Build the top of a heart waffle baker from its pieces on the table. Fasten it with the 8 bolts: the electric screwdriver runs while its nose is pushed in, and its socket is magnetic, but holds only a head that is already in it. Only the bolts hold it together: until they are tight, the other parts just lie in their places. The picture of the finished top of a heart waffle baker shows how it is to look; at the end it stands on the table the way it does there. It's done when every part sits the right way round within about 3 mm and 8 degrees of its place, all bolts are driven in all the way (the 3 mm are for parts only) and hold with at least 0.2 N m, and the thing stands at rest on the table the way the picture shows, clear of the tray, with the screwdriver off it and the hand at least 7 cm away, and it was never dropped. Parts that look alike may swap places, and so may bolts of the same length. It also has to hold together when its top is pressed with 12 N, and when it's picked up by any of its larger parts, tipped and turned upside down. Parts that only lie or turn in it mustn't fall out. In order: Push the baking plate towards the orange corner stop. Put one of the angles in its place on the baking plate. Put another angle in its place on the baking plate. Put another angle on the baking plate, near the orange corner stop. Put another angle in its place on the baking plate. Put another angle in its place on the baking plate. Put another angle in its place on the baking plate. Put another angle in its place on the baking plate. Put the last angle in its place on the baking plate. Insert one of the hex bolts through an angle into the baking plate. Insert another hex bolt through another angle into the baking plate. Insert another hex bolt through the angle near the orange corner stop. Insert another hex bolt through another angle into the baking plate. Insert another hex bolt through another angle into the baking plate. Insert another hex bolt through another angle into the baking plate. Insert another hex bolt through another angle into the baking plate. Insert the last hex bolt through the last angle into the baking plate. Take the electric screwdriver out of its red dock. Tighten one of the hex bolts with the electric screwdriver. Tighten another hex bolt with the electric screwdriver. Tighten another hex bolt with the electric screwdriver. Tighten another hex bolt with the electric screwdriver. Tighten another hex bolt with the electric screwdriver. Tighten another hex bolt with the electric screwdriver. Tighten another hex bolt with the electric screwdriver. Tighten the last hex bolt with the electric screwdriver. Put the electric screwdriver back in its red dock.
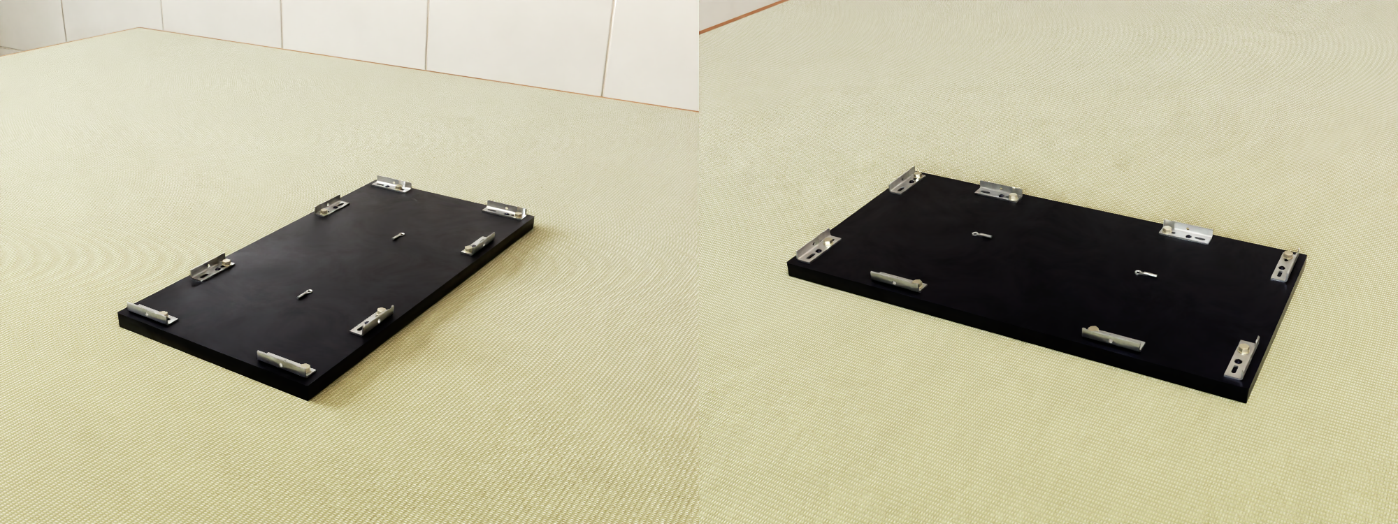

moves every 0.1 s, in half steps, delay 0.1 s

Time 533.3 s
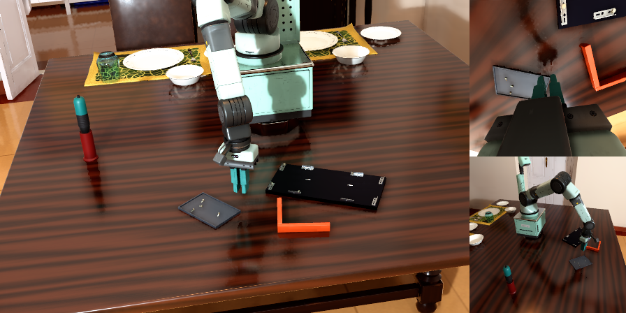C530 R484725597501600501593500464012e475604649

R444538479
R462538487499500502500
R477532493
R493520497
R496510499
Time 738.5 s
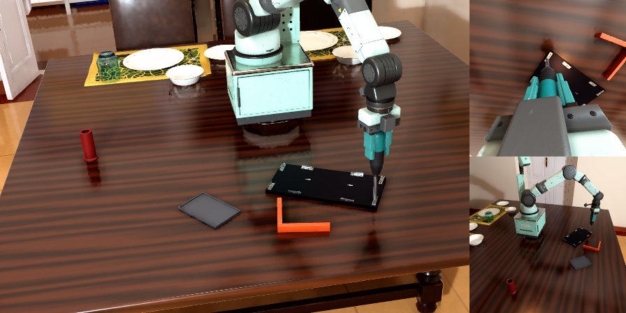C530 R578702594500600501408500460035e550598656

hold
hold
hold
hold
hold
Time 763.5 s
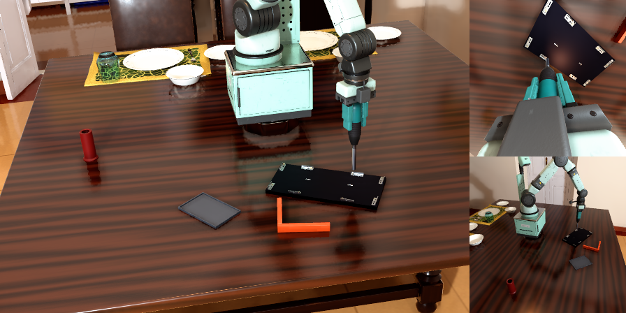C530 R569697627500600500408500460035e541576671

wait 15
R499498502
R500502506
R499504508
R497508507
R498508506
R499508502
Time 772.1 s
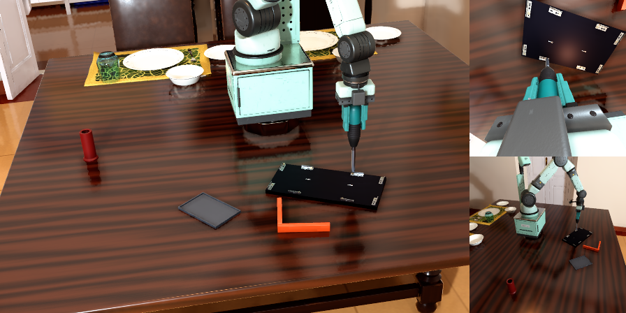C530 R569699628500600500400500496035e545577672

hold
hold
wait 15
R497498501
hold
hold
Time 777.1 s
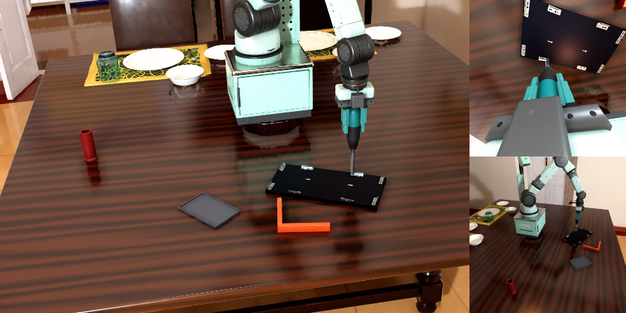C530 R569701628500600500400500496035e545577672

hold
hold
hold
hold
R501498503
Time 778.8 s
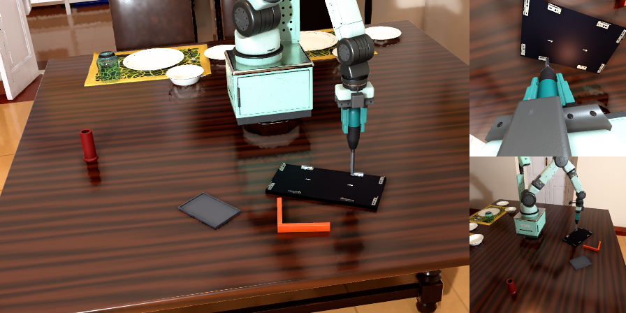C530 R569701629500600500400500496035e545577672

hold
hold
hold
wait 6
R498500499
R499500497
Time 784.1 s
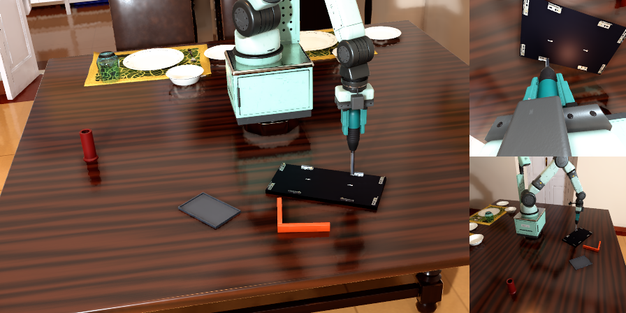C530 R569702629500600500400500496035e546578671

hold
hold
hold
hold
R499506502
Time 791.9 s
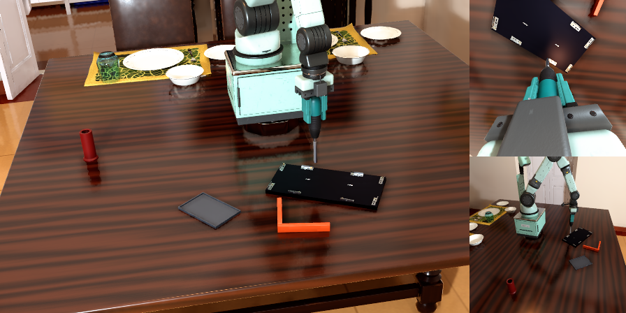C530 R542695638501600500406501465035e527567677

R496506500
R500502500500498500500
hold
hold
hold
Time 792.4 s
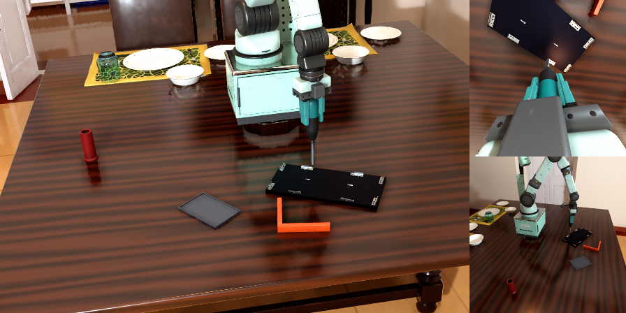C530 R542697638501600500407500464035e527567676

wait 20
R498498499500498500500
R498500499500494500500
R497502503500488500500
R493504506500480500500
R493508506500478500500
R496510505500482500500
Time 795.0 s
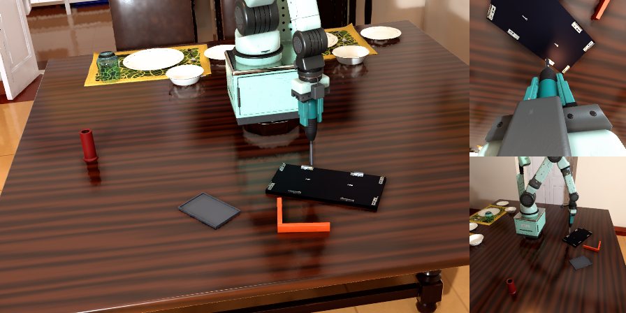C530 R541698639501600500412500452035e525568675

R499508502500490500500
R498504499500496500500
hold
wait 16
R502500501
hold
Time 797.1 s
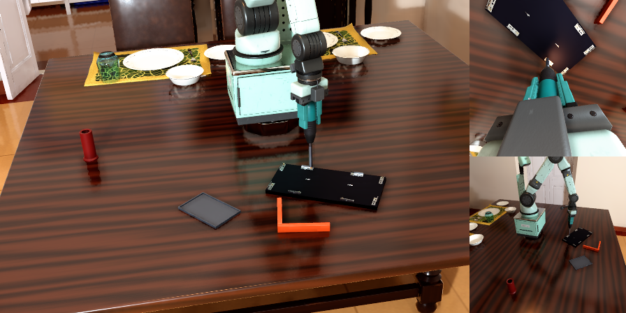C530 R540699639500600500415500448035e525568674

hold
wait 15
R503504499
R503506499
R501504498
hold
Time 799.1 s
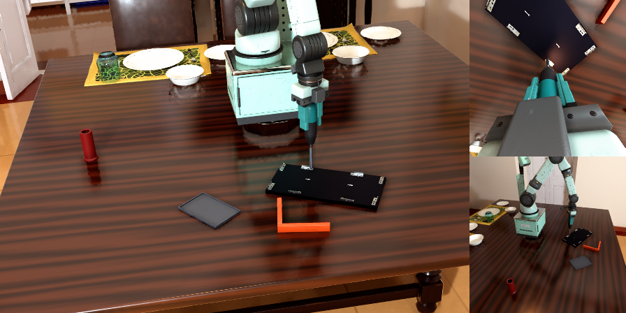C530 R541701639500600500415500448035e526569673

hold
hold
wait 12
R499498502
hold
hold
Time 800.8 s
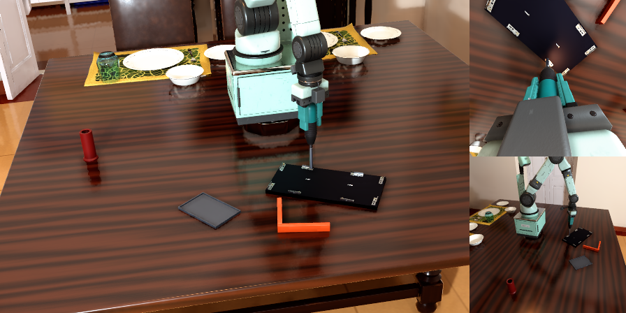C530 R541701639501600500415500448035e526569673

R501500503
hold
R500498504
hold
hold
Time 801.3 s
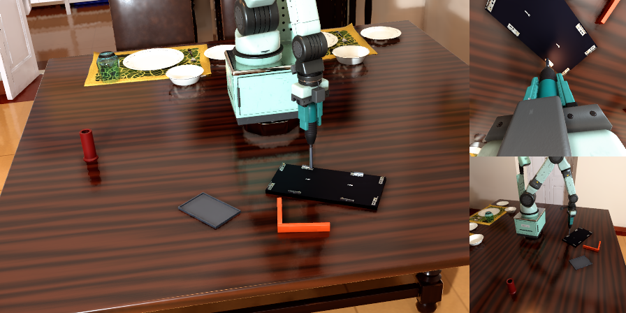C530 R541701640501600500415500448035e526569673

hold
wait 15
R499500502
hold
hold
R499500502502502501500
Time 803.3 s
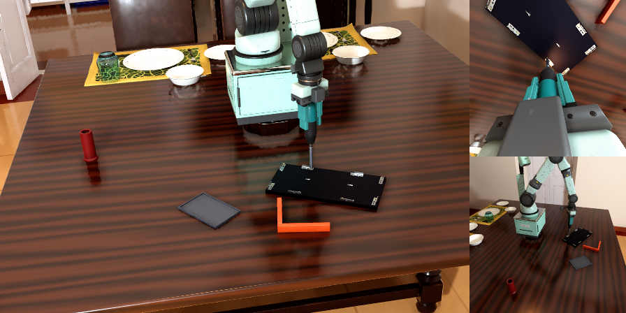C530 R541701640501600499415500448035e526569673

R499500502502514501500
R501500503502528501500
R501500503502542501500
R502498501500552500500
R500498500500558500500
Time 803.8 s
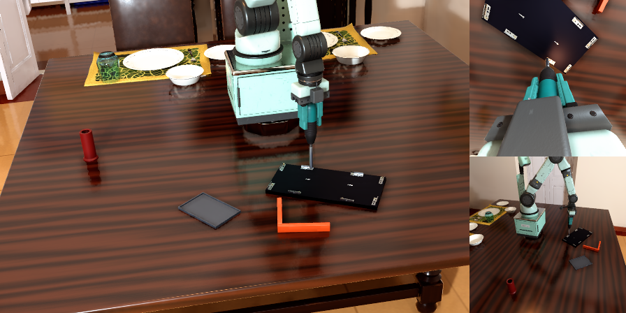C530 R541701640501600500405501470035e528569674

R501498498499556502500
R503498499501550503500
R503498499500540500500
R500498500500524500500
hold
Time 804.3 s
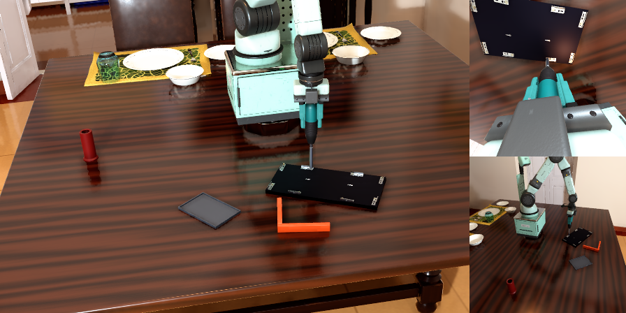C530 R541701640500600500401500513035e532569676

R500498500500502500500
hold
hold
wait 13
R501498498
hold
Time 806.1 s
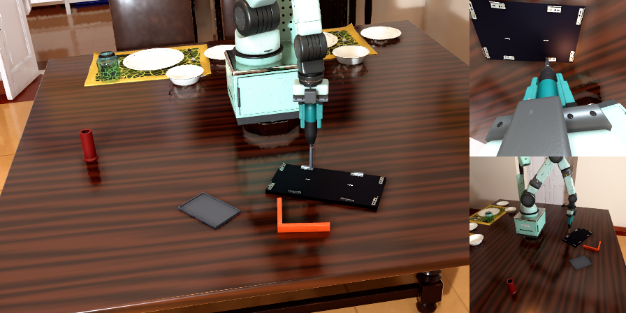C530 R541701640500600500401500515035e532569675

R501500498
R501502498
hold
hold
R502502501
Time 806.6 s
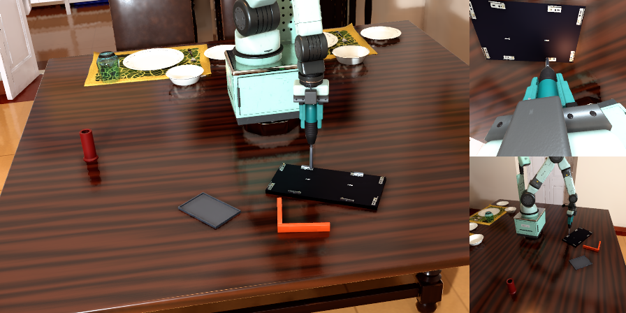C530 R541701640500600501401500515035e532569675

hold
R499500502
hold
R497500501
hold
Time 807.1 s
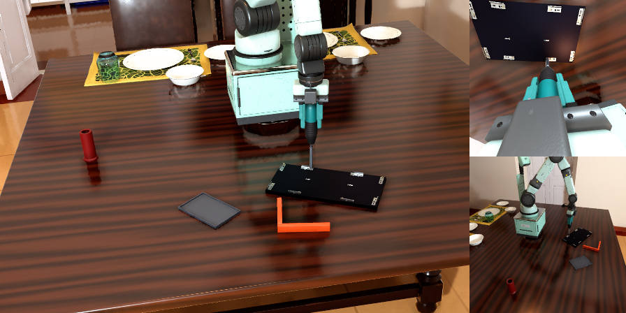C530 R541701640500600500401500515035e532569675

R498502499
hold
R501500498
hold
hold
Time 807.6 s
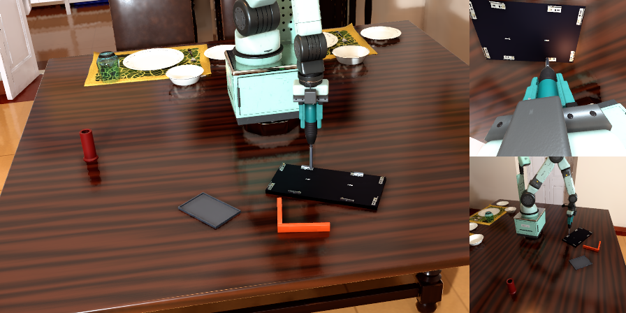C530 R541701640500600500401500515035e532569675

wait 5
R500502500
hold
R500504500
hold
R500506500
hold
hold
hold
R500504500
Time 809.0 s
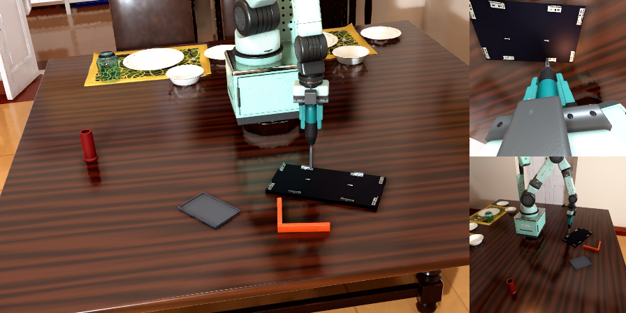C530 R541701640500600500401500515035e532570675

hold
R500506500
hold
hold
hold
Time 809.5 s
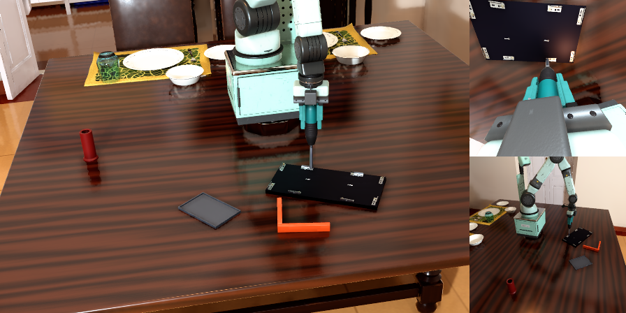C530 R541702640500600500401500515035e533570675

hold
R500506500
hold
hold
hold
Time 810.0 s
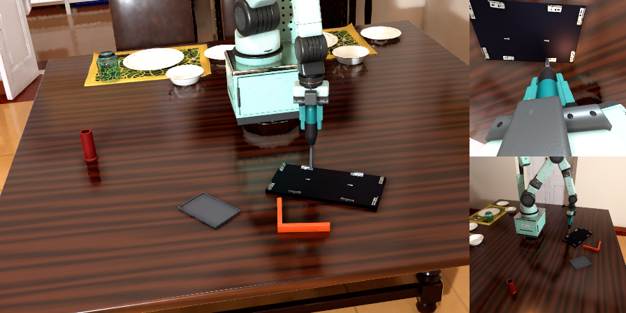C530 R541702640500600500401500515035e533570675

hold
R500506500
hold
hold
hold
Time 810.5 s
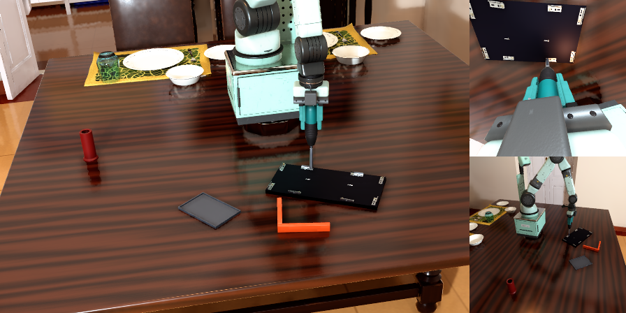C530 R541702640500600500401500515035e533570674

hold
R500506500
hold
hold
hold
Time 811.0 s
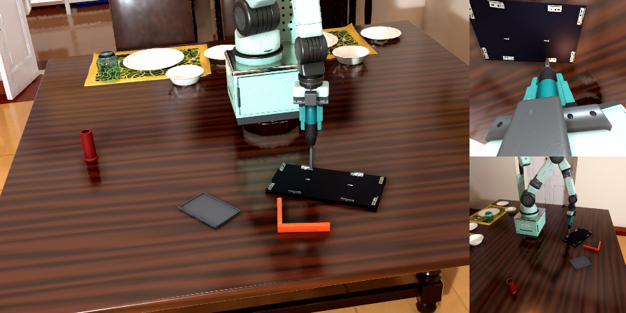C530 R541702640500600500401500515035e533570674

hold
R500506500
hold
hold
hold
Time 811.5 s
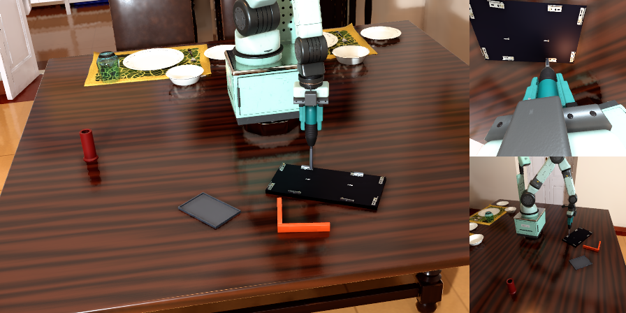C530 R541702640500600500401500515035e533570674

R500506500
hold
hold
hold
hold
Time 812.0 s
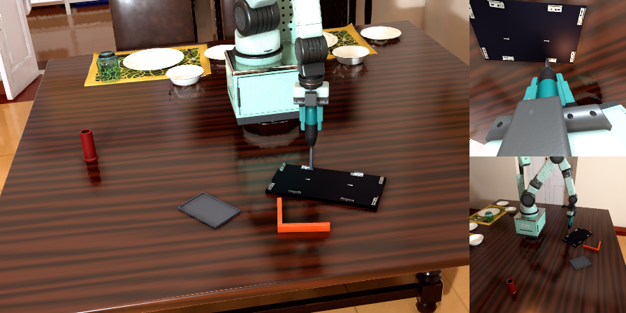C530 R541702640500600500401500515035e533570674

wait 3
R500494500
R499474502
R501470503
hold
R500494500
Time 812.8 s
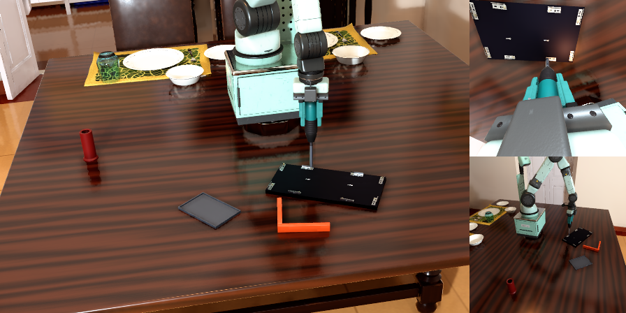C530 R541698640500600500401500515035e532568678

hold
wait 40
R500496500
R497490501
R493484501500502500500
R478484506500508500500
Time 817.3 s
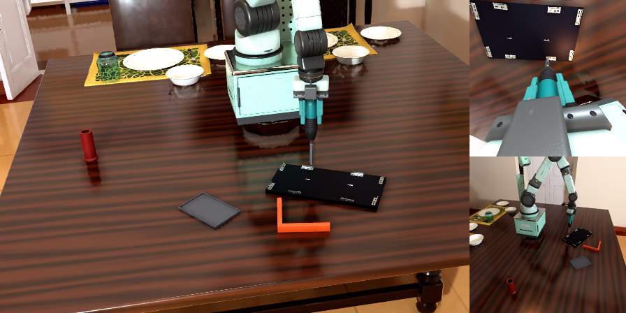C530 R541697640500600500401500515035e531567679

R462488513500514500500
R448492518500518500500
R437496522500520500500
R438498520500520500500
R446500517500518500500
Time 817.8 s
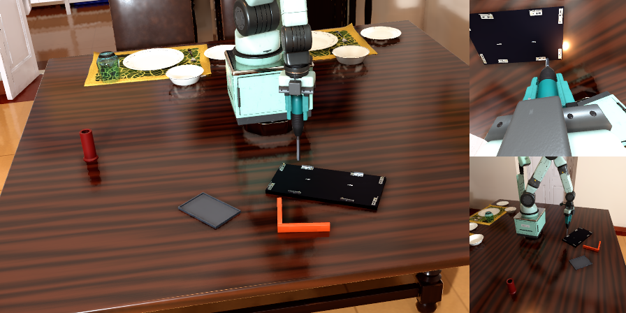C530 R529695644500600500404500529035e524564681

R463500511500514500500
R480500507
R490502503499502502500
R497504501
R500504500
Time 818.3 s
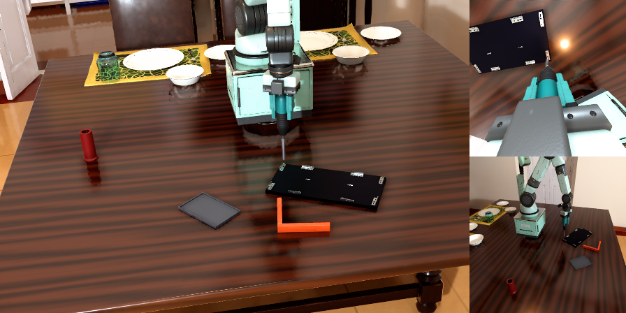C530 R522696646500600499407500537035e522563681

hold
hold
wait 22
R501500503
R502504505500496500500
R503508508500494500500
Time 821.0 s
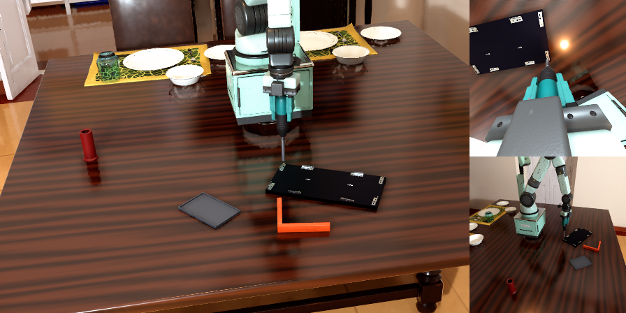C530 R522697647500600499407500536035e522564680

R503510508500494500500
R502508505500496500500
R501506503
hold
hold
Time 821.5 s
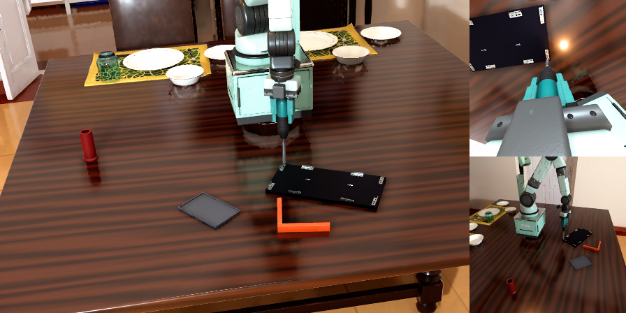C530 R522699648500600500406500533035e522565678

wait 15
R498500499
hold
hold
R498498499
hold
hold
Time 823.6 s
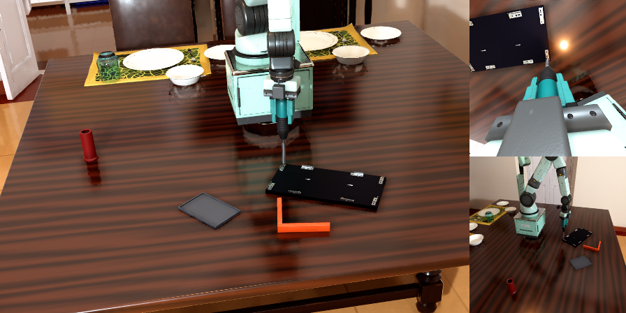C530 R522700648500600499406500533035e522565678

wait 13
R500500500
R500504500
R500506500
hold
hold
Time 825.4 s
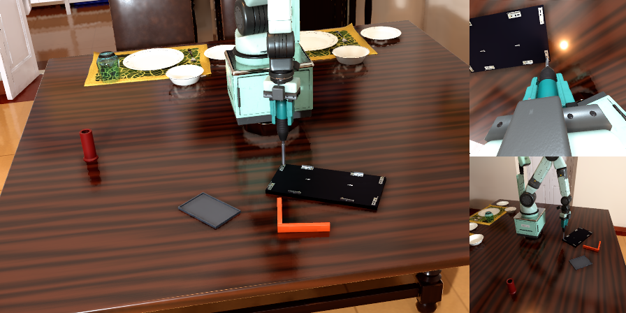C530 R522701648500600500406500533035e522566677

hold
hold
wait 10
R502498501
hold
R502500501
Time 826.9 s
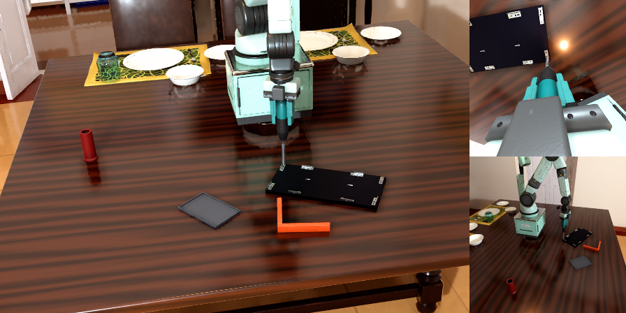C530 R522701648500600500406500533035e522566677

R499498502
R502498501
hold
R502500501
hold
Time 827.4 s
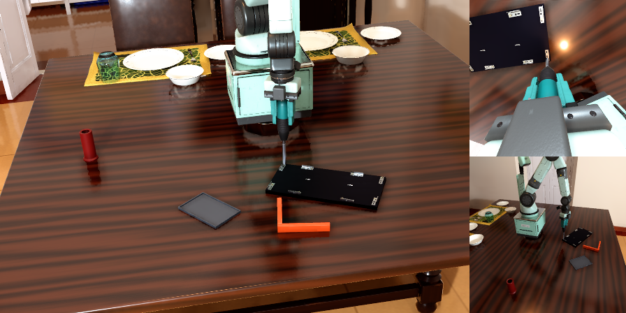C530 R522701648500600499406500533035e522566677

R499500502
R499500504
R497500503
hold
R498500499
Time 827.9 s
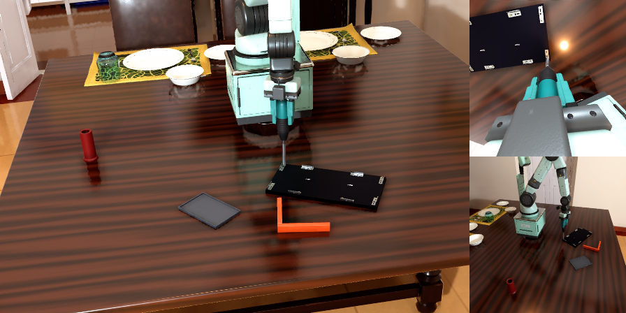C530 R522701649500600499406500533035e521565677

R499500497
R500498496502498501500
hold
R501500498
R503500499
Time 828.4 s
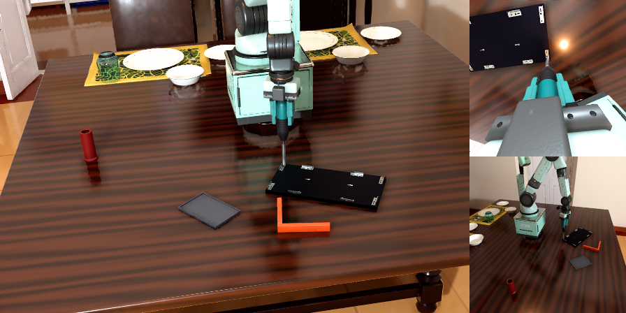C530 R522701648500600500405500533035e522566677

R502498501
hold
hold
hold
hold
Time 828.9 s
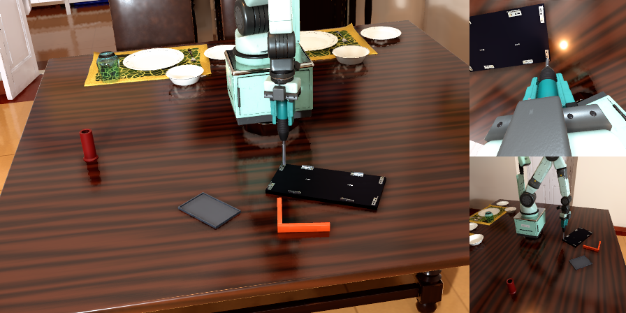C530 R522701648500600500405500533035e522566677

hold
hold
R500500500
R500502500
R500504500
R500506500
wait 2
R500504500
hold
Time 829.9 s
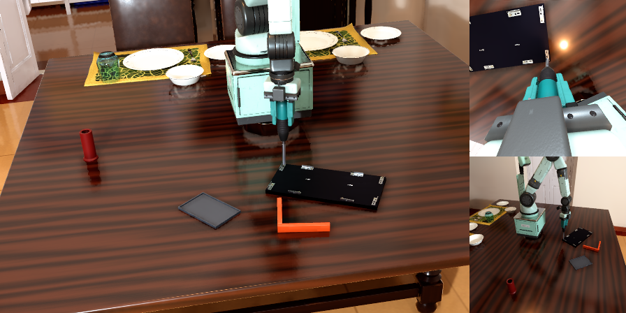C530 R522701648500600500405500533035e522566676

hold
R500506500
hold
hold
hold
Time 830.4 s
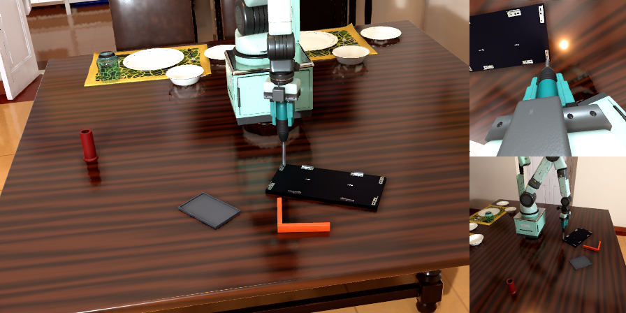C530 R522702648500600500405500533035e522566676

hold
hold
R500506500
hold
hold
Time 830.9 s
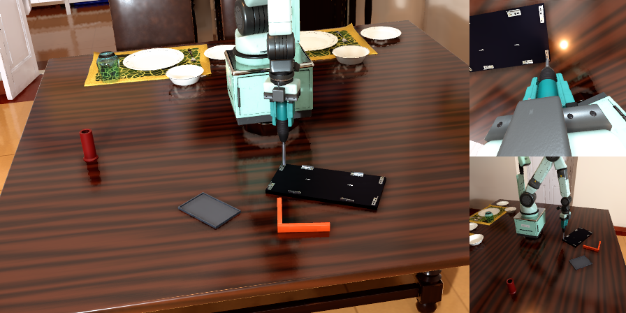C530 R522702648500600500405500533035e522566676

hold
hold
hold
R500506500
hold
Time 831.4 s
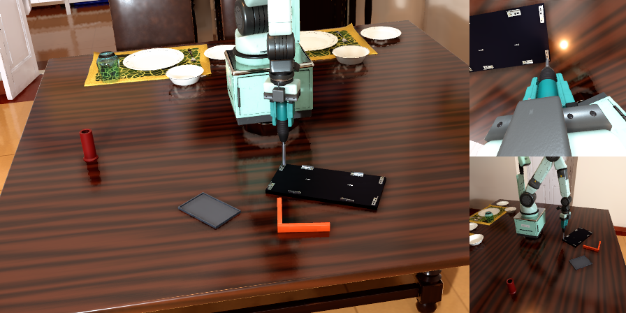C530 R522702648500600500405500533035e522566676

hold
hold
hold
R500506500
hold
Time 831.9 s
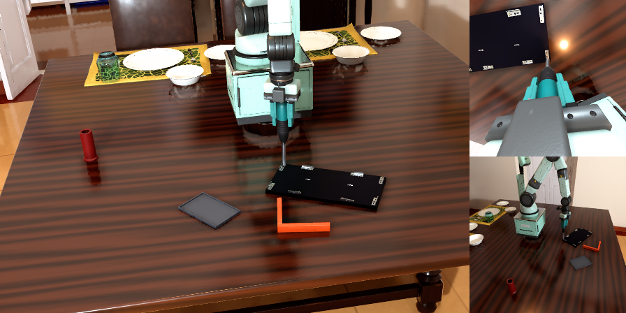C530 R522702648500600500405500533035e522567676

hold
hold
hold
hold
R500506500
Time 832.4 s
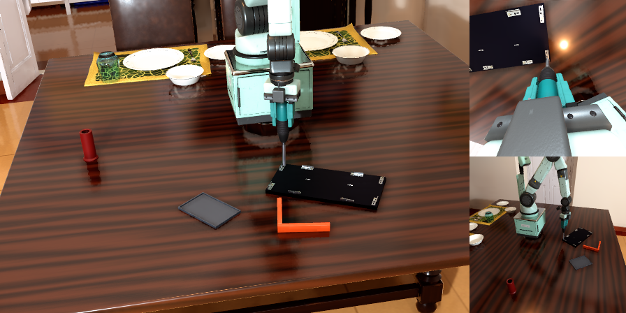C530 R522702648500600500405500533035e522567675

hold
hold
hold
hold
hold
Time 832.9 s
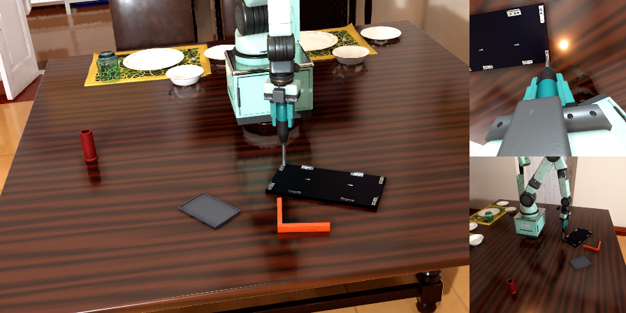C530 R522702648500600500405500532035e522567675

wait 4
R499498502
R499480502
R499470502
R500478500
hold
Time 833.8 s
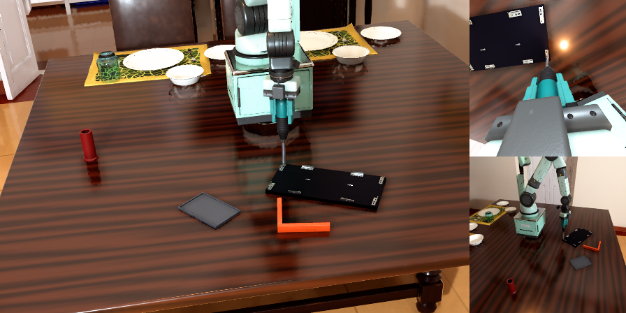C530 R522698648500600500405500533035e522564680

R500498500
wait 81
R498496499
R496490499
R492480499
R475458497
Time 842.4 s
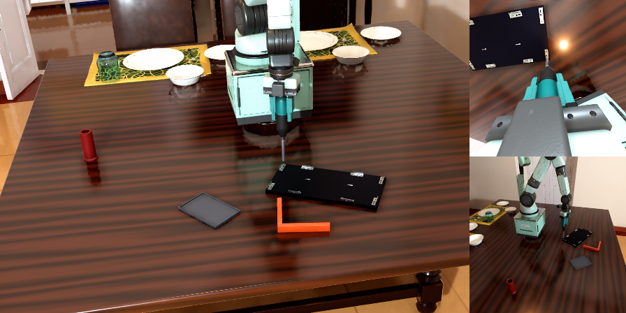C530 R521697648500600500405500533035e521563681

R455434495
R430420491
R411420492
R398434496
R396456497
